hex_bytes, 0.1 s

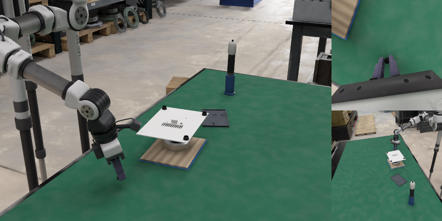R -131 630 1002, 24 97 8, 32 0 -95, 15. Base. Camera 670, 0 40 92, 100 1 0

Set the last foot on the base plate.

87A7AF74282580076DEA0800800800
